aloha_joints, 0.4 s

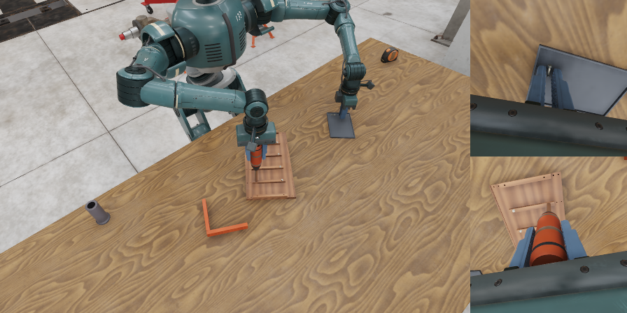R joints 110 37 -116 98 -76 75 -89, 477 -173 162, 0 -1 -100, -57 -82 1, 36. L joints 77 60 -98 96 -99 72 87, 452 328 15, 0 0 -100, 75 -66 0, 10. Torso joints 346. Base. Camera 920 -545 851, -54 36 -76, 62 78 -7
[1.340, 1.046, -1.705, 1.680, -1.727, 1.254, 1.522, 0.09, 1.925, 0.642, -2.022, 1.709, -1.319, 1.317, -1.561, 0.33, 0.346, 0.000, 0.000, 0.000]

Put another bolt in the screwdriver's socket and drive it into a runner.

[1.338, 1.045, -1.705, 1.680, -1.729, 1.253, 1.524, 0.00, 1.918, 0.642, -2.026, 1.712, -1.327, 1.306, -1.555, 0.00, 0.346, 0.000, 0.000, 0.000]
